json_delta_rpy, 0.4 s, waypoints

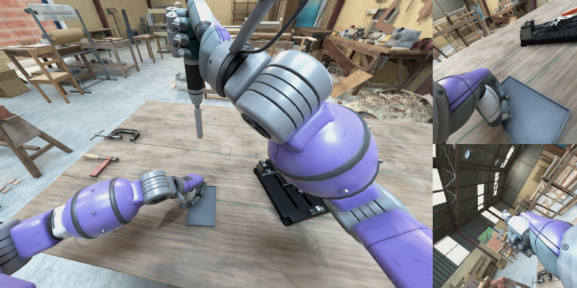R 435 162 513, 0 99 16, 99 -3 15, 0, tips 54 100 78, 22 36 60, 5 32 58, -12 29 54. L 438 124 -2, -5 -20 -98, -96 27 0, 2, tips 17 -34 106, 18 -59 108, 7 -44 75, -10 -41 66. Base. Head 10 42. Camera 181 15 519, 73 13 -67, 18 -98 0

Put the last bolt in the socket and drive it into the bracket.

{"right": {"position": {"x": 0.1, "y": -0.7, "z": -0.2}, "rotation": {"roll": -0.6, "pitch": -0.1, "yaw": 0.0}, "thumb": {"thumb_x": -0.1, "thumb_y": 0.0, "thumb_z": 0.1}, "index": {"index_x": -0.1, "index_y": 1.4, "index_z": -0.7}, "middle": {"middle_x": 0.3, "middle_y": 3.6, "middle_z": -1.3}, "ring": {"ring_x": 0.3, "ring_y": 2.7, "ring_z": -2.2}}, "left": {"position": {"x": 0.1, "y": 0.1, "z": -0.2}, "rotation": {"roll": 0.0, "pitch": -0.1, "yaw": -0.3}, "grip": 0.00, "thumb": {"thumb_x": 1.1, "thumb_y": -5.6, "thumb_z": -2.3}, "index": {"index_x": 1.1, "index_y": 5.0, "index_z": -2.5}, "middle": {"middle_x": 0.0, "middle_y": 0.0, "middle_z": -3.0}, "ring": {"ring_x": 0.0, "ring_y": 0.0, "ring_z": -3.0}}, "base": {"forward": 0.1, "left": 0.3, "turn_left": 0.0}, "head": {"pan": -0.3, "tilt": -0.1}}
